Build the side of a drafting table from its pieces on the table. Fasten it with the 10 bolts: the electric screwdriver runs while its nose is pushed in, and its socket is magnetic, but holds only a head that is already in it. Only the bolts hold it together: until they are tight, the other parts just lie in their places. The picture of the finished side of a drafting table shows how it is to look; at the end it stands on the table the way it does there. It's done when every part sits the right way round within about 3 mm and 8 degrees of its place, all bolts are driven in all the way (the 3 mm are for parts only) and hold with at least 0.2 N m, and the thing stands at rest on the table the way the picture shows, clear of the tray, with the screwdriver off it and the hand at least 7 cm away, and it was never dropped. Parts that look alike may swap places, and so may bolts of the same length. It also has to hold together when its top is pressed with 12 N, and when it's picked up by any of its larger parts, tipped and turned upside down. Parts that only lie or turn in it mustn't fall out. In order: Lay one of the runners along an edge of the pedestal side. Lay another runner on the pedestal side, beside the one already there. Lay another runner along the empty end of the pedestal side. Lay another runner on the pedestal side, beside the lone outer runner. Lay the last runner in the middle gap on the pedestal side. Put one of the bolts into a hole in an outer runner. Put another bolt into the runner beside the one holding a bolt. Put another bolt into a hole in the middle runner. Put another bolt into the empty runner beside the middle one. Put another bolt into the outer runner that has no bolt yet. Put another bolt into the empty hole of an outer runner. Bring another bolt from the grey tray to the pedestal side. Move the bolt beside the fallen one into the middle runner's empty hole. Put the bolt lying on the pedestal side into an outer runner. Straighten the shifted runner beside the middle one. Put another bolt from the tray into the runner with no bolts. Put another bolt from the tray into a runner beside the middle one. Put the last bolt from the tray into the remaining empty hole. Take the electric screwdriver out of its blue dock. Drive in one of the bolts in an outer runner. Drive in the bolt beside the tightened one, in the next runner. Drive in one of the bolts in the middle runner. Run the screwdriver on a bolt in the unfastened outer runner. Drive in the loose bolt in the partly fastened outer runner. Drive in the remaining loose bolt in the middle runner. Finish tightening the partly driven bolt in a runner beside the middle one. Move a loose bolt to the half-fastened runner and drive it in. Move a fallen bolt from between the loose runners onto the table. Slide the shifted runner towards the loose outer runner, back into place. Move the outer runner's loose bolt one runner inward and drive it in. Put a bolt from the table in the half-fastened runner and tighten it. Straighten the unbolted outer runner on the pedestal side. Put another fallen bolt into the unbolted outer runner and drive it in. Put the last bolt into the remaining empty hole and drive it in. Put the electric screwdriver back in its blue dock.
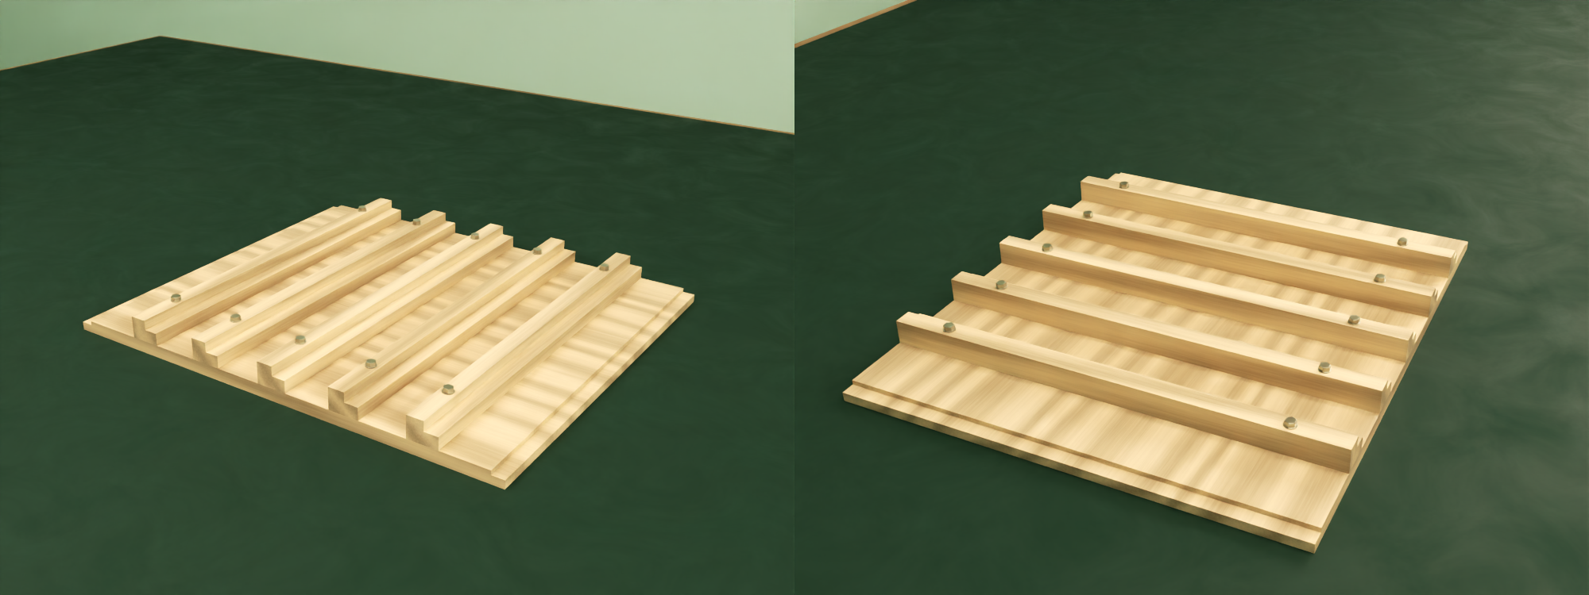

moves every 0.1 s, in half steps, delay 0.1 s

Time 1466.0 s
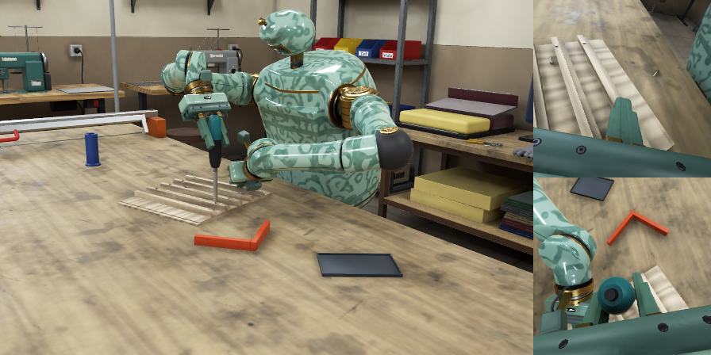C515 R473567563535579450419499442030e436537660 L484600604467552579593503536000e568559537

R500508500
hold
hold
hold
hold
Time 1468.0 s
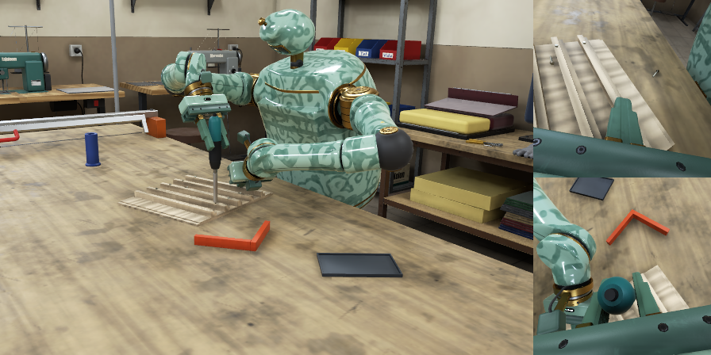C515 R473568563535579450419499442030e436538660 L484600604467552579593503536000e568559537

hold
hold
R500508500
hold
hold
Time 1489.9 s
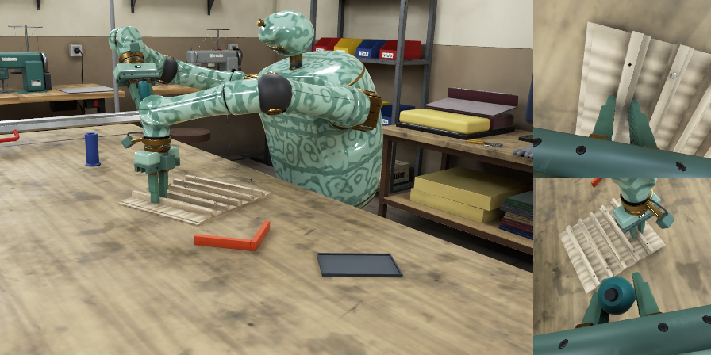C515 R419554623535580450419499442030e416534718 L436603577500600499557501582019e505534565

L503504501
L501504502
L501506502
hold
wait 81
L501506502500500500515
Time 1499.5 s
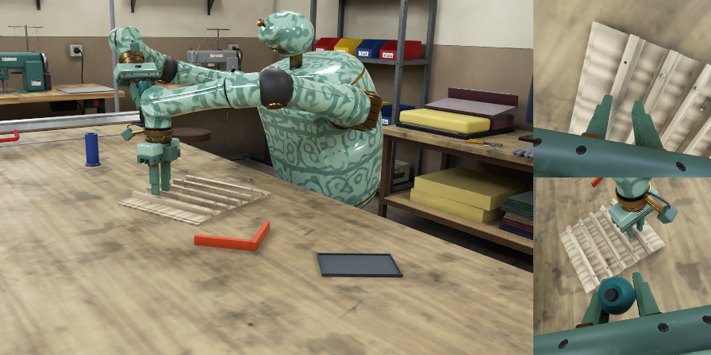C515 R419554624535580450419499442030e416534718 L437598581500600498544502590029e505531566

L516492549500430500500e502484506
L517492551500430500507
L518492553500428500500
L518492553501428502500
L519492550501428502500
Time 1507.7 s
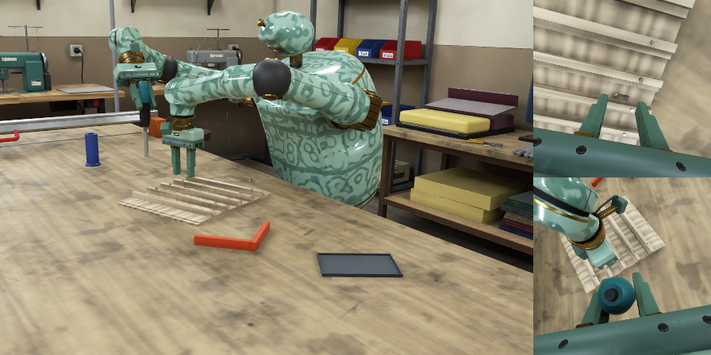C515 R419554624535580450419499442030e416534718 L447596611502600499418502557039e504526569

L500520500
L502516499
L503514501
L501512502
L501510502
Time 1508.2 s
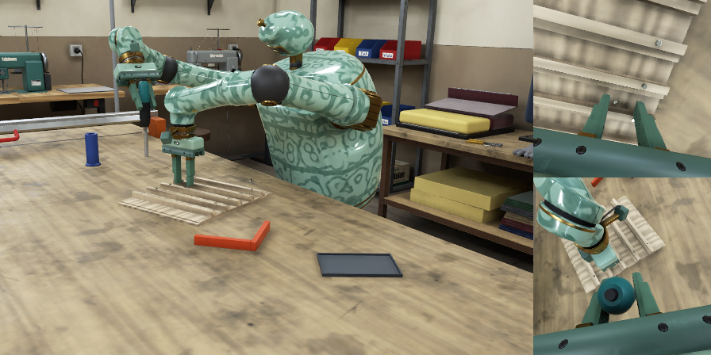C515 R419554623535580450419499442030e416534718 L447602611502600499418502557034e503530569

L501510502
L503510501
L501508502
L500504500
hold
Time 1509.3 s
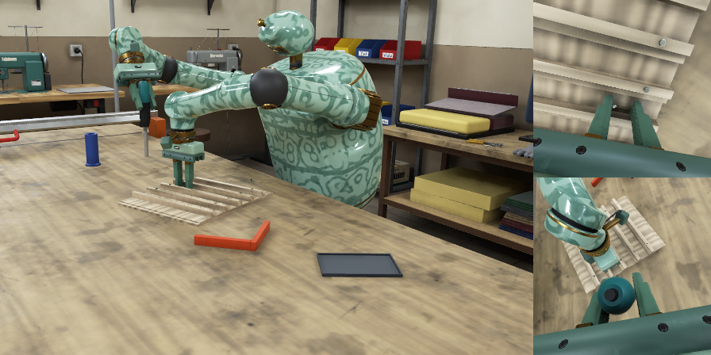C515 R419554623535580450419499442030e416534718 L447604611502600499418502557026e502532569

hold
L500500500500500500496
hold
L502500499500500500496
hold
hold
L501500502
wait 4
L501498502
L501496502
L501490502
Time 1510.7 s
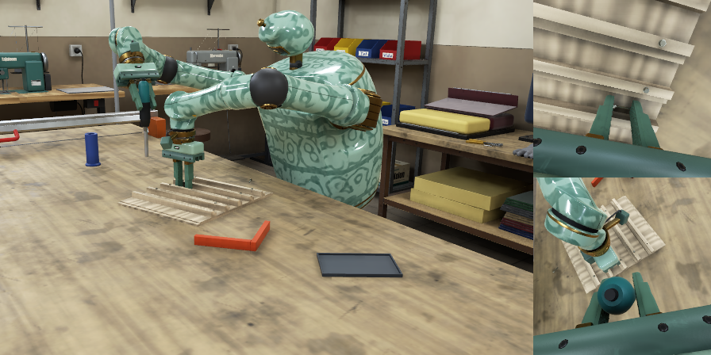C515 R419554623535580450419499442030e416534718 L447604611502600499418502557024e502532569

L501482502
L502474499500502500500
L502468499500506500500
L503464498500518500500
L506462494500532500500
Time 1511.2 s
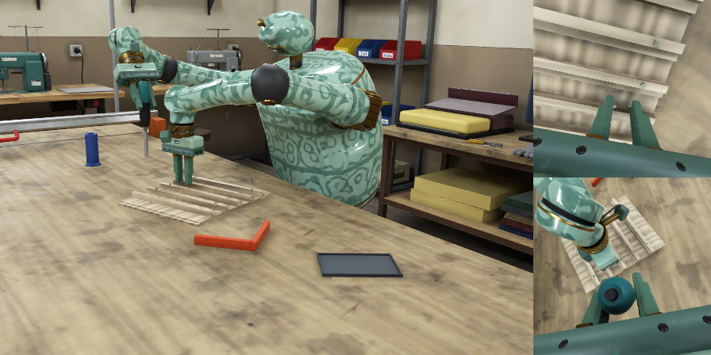C515 R419554623535580450419499442030e416534718 L447600611502600500419502558024e503529569

L509464489500544500500
L513468487500556500500
L517474482500562500500
L520476477500564500500
L524480472500562500500
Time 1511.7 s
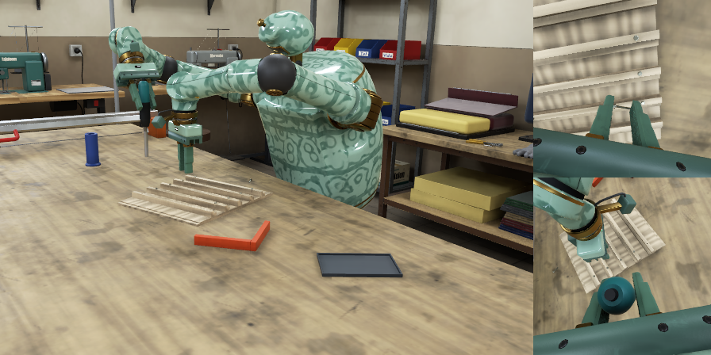C515 R419554624535580450419499442030e416534718 L450591607501600499450502587024e507523567

L527482465500562500500
L531486460500564500500
L534490458500564500500
L535492455499564498500
L535494452499564498500
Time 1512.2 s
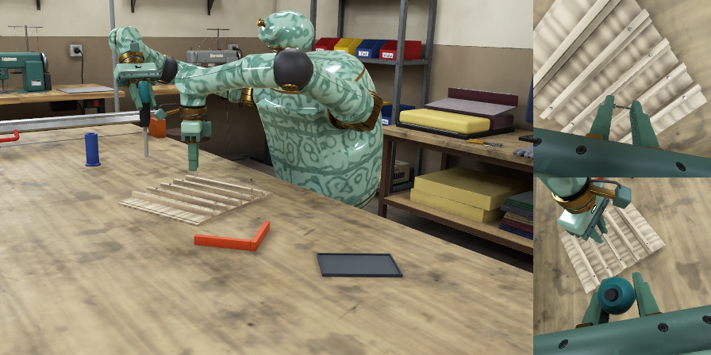C515 R419554623535580450419499442030e416534718 L457587597499600499506501600024e516520560

L539496450500562500500
L542498448500562500500
L542500448499564498500
L542502448499564498500
L541506446500564500500
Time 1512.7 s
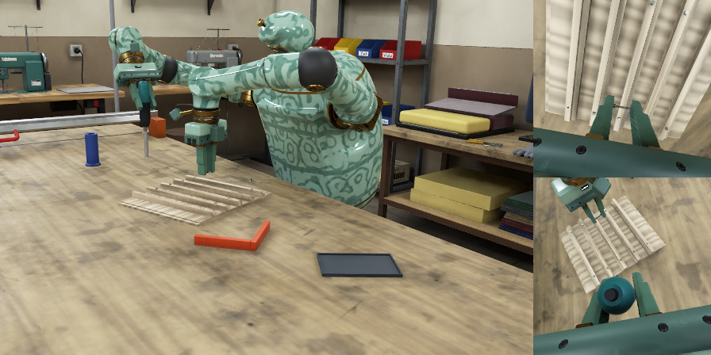C515 R419554623535580450419499442030e416534718 L466587583499600499560502580024e529519551

L541508446500564500500
L539510447499564498500
L539512450499564498500
L537514451500564500500
L536516454500564500500e543504488
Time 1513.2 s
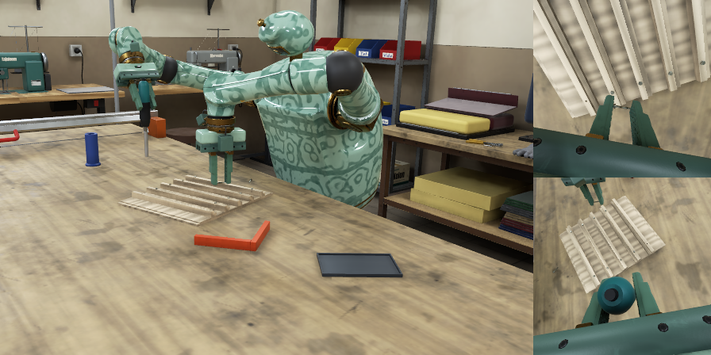C515 R419554624535580450419499442030e416534718 L475589568498600499594502533024e542521545

Re502494499 L534518458499562498500
L530520463499562498500e532508490
L527520468500564500500
L525528469500564500500
L518526473500564500500
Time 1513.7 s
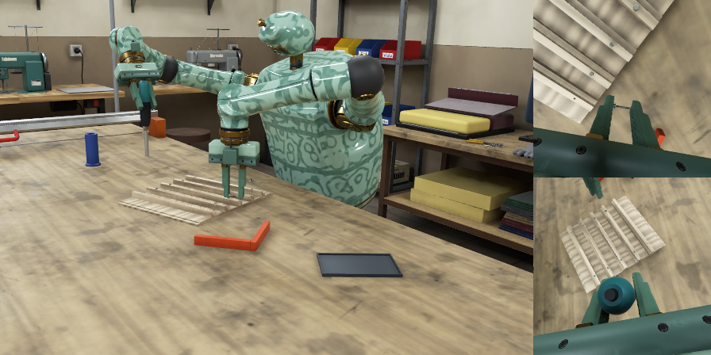C515 R420554624535580450419499442030e416534718 L483595557498600501597502476024e552523542

L517526482500564500500
L513526487498558501500
L508524490498546501500
L504520495500532500500
L502516499500518500500
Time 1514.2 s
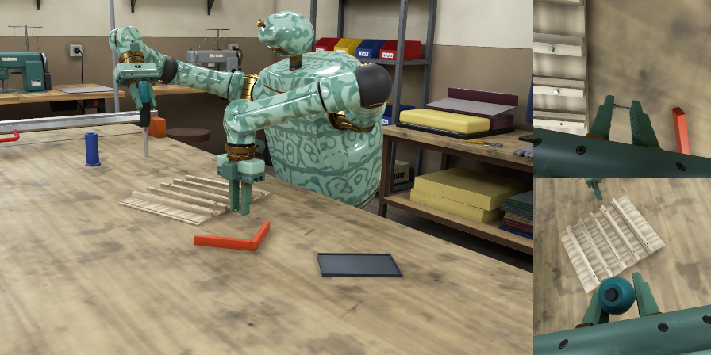C515 R419554623535580450419499442030e416534718 L486602553498600501571502430024e555526540

L503514501
L503510501500502500500
L501508502
hold
L500502500
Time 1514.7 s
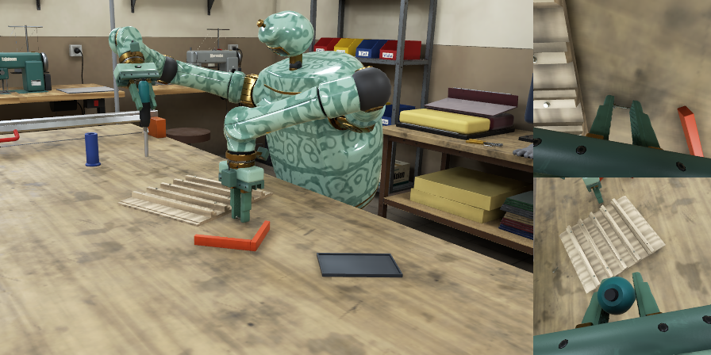C515 R419554623535580450419499442030e416534718 L486606552498600502565502424024e555528540

hold
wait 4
L501498502500500500490
hold
hold
hold
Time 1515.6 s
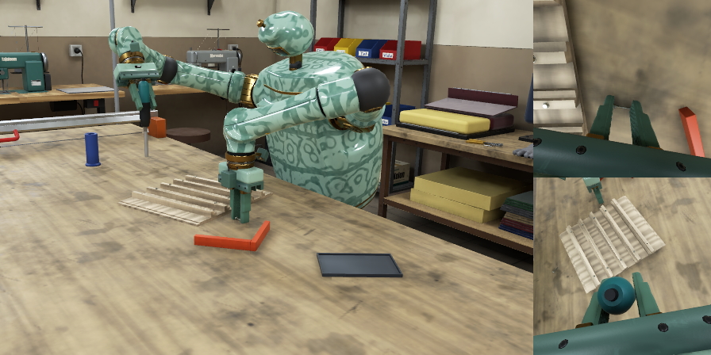C515 R419554623535580450419499442030e416534718 L486606552499600502565502424023e554528540

L503500501500500500508
hold
L503498501500500500515
L501498502500500500508
L500498500
hold
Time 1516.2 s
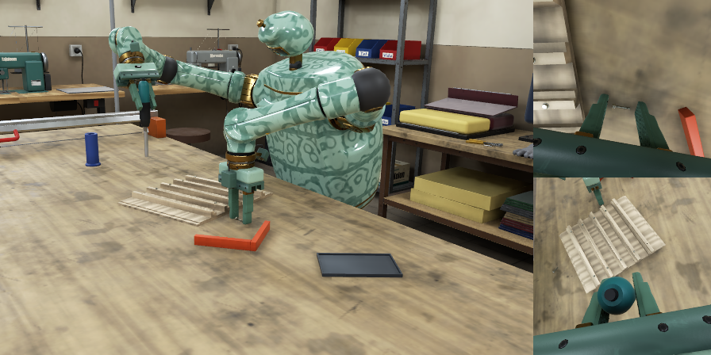C515 R419554623535580450419499442030e416534718 L486606552499600502565502424032e555528540

hold
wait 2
L501494502
L501486502
L503478501
L503468501
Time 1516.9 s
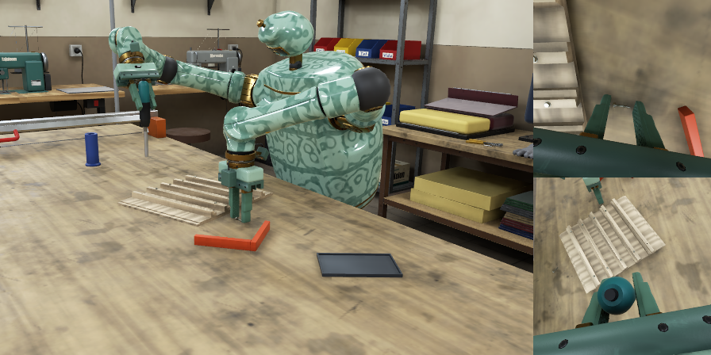C515 R419554623535580450419499442030e416534718 L486605552499600502565502424032e555528540

L501454502e507474507
L501452502
L501460502
L500478500
hold
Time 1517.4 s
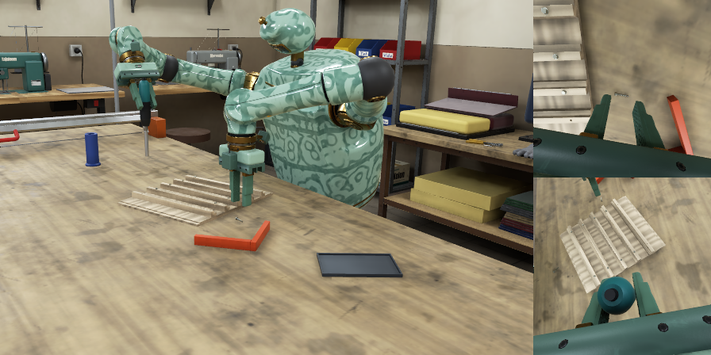C515 R420554624535580450419499442030e417533718 L486595553498600502565502424032e557523541

hold
hold
L503498501
hold
hold
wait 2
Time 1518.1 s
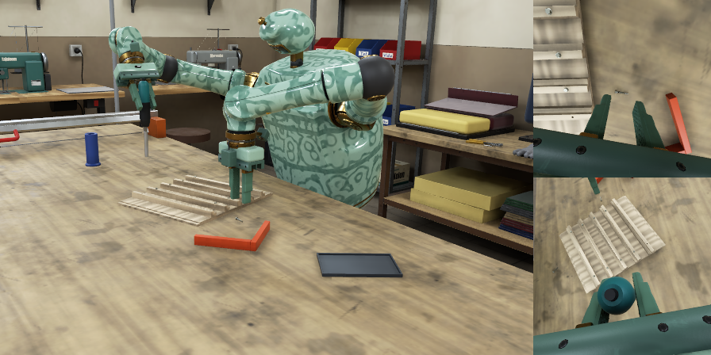C515 R419554623535580450419499442030e417533718 L486594552499600502565502424032e557522542

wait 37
L501498502497494499500
L500498500496486498503
L498498501493474497500
L498498501489462495489
L500498500487452495500
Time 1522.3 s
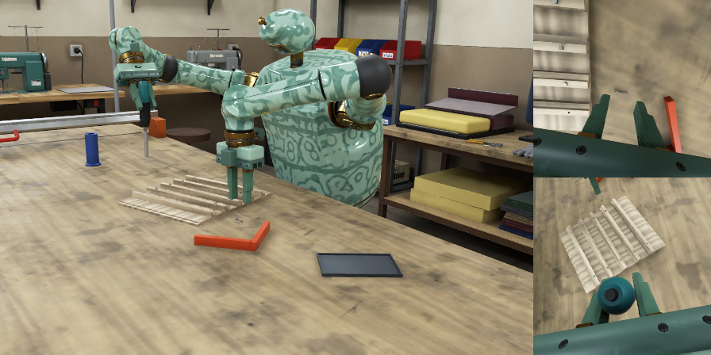C515 R419554623535580450419499442030e417533718 L486594552500600498575498434035e555522542

L500498500484442494486
L500498500482436495500
L498498501481436496495
L499498503479436497500
L501498502477436498500
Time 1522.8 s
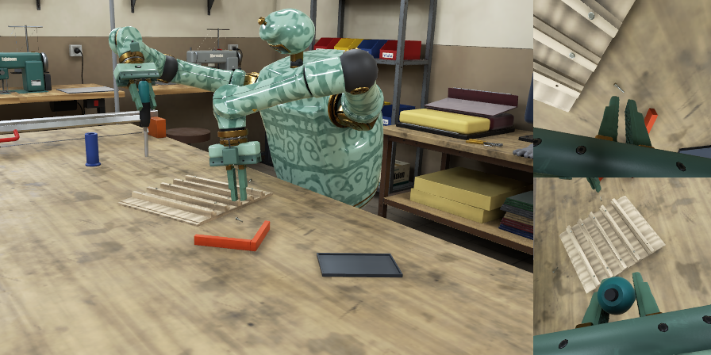C515 R419554623535580450419499442030e417533718 L486594552510598485598488483011e548519544

L501498502475436502500
L500498500473436503500
L500498500473438503500
L499498503476444504500
L499498503479454505500
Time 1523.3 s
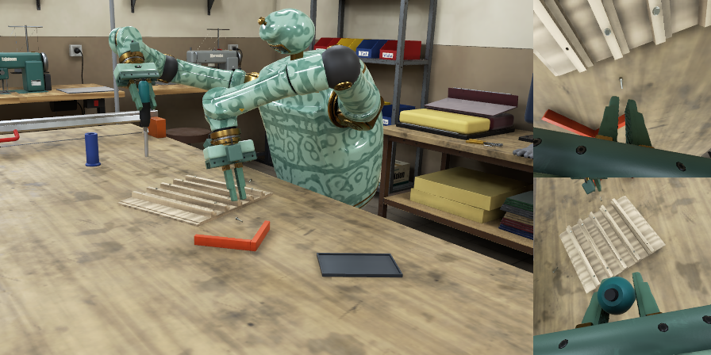C515 R419554623535580450419499442030e417533718 L486593552521594472590492542011e539517547

L501498502483464504500
L500498500488476503500
L501498502491486501500
L501498502496494501500
hold
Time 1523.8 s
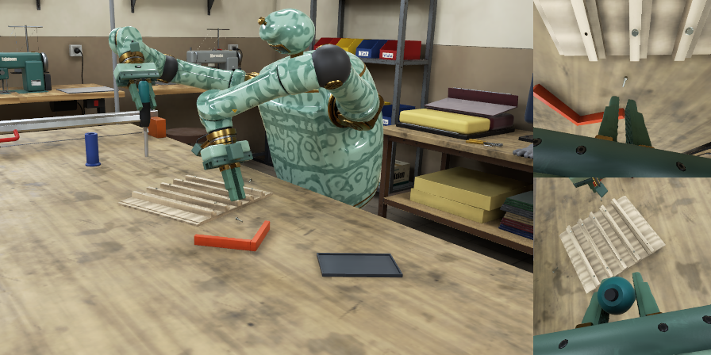C515 R419554623535580450419499442030e417533718 L486593552526591467577501564011e535517549

hold
hold
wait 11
L503502501
L503508501
L503520501
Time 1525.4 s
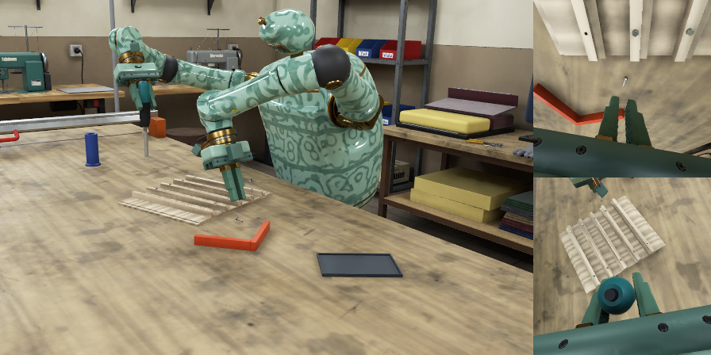C515 R419554623535580450419499442030e417533718 L487594552526591467577501564011e535517549

L501532502
L500538500
L500534500
L501528502
L501520502
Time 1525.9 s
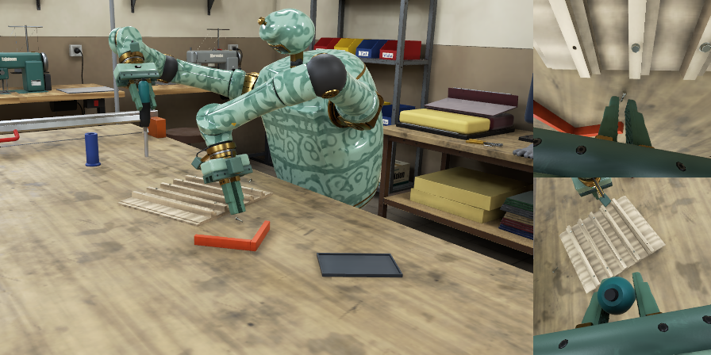C515 R419554623535580450419499442030e417533718 L486602552527591467577501564011e533522548

L501512502
L501508502
hold
hold
L502502499500500500489
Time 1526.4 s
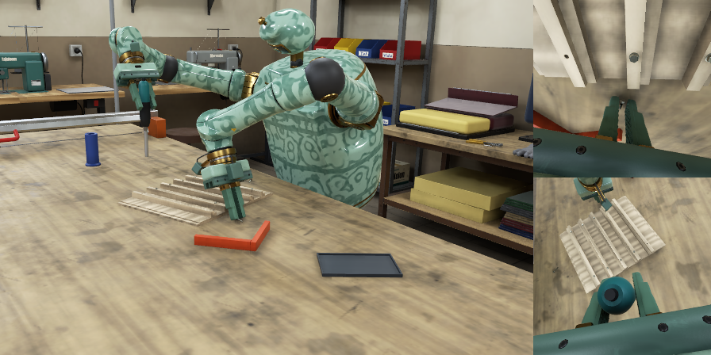C515 R419554623535580450419499442030e417533718 L486605553526591467577501564011e532524548

hold
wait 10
L503498501
L503492501
L501480502
L497464502504500502500
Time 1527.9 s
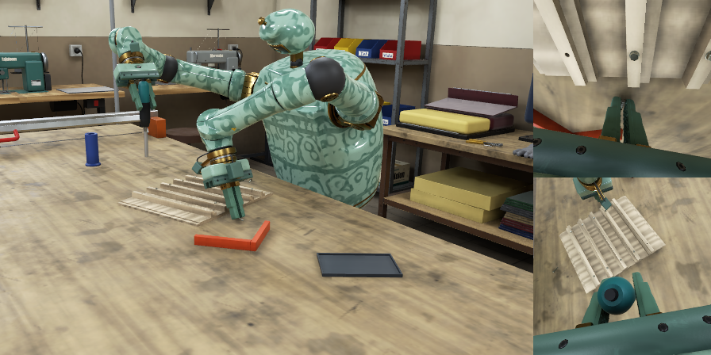C515 R419554623535580450419499442030e417533718 L487604552526591467577501564006e532524548

L492452506507500507500
L482442509517500515500
L466438518527500523500
L446442527538500532500
L429448534543500539500
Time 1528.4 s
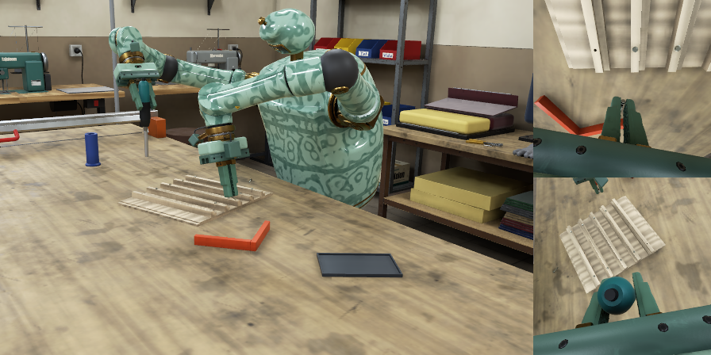C515 R419554623535580450419499442030e417533718 L481591555514597481577501564006e538519547

L413456539547500541500
L404466543547500541500
L398478545546500539500
L394488547544498540500
L396496546545498542500e473562496
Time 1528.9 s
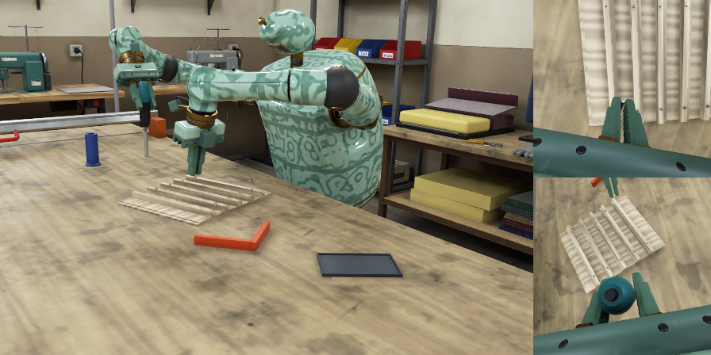C515 R419554623535580450419499442030e417533718 L457582565480596522576501564006e539528543

L400506545546500544500
L410518541546500544500
L424530534547498541500
L442536525542498537500
L460540520533498531500
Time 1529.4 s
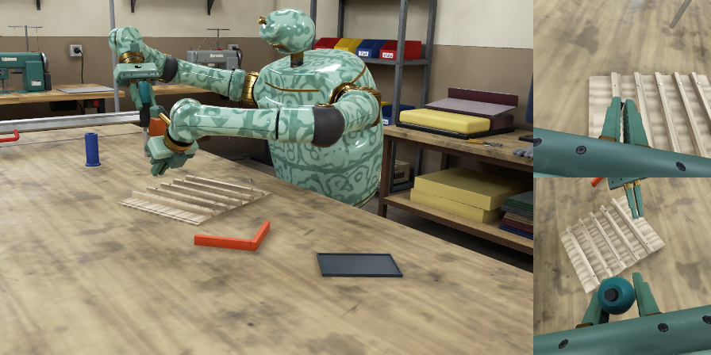C515 R419554623535580450419499442030e417533718 L434587576450566556576501565006e532548543

L477538513521498520500
L488532508512500511500
L496520505
L499512503
hold
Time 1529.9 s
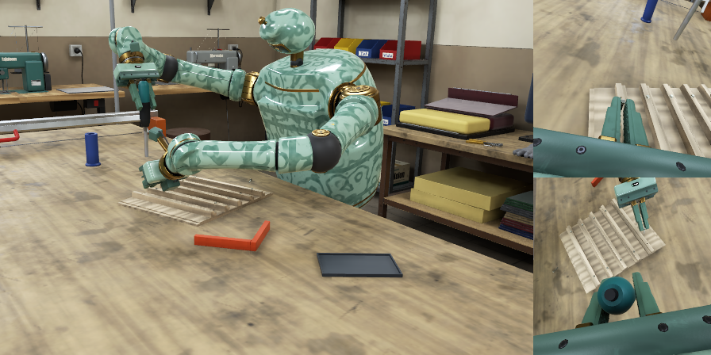C515 R419554623535580450419499442030e417533718 L429595578443551564575502566006e531563545

hold
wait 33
L499500503
L496502508
L492502513
L487502516
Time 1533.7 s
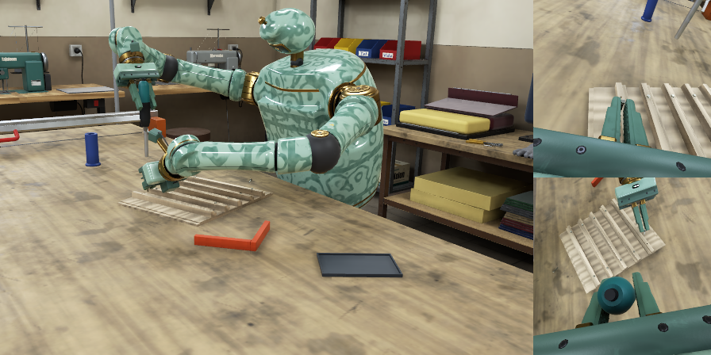C515 R419554623535580450419499442030e417533718 L428596578443551564575502566006e531563546

L483504518
L482504519
L487504516
L492504513
L497504507
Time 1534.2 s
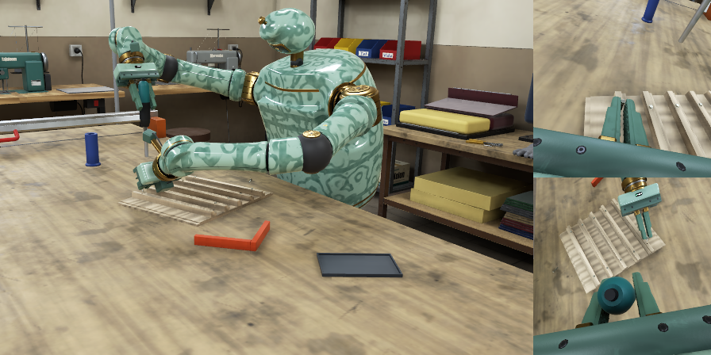C515 R419554623535580450419499442030e417533718 L424597583443551564575502566006e527564548

L499502503
L501502502
L501502502
L501504502
hold
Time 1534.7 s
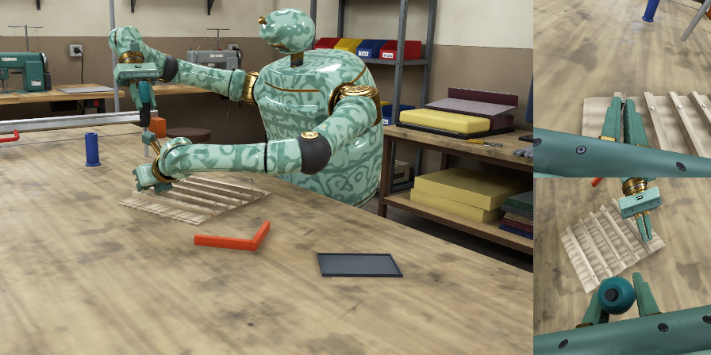C515 R419554623535580450419499442030e417533718 L423598584443551564575502566006e526565549

L502502499
L502502499
hold
hold
L501498502
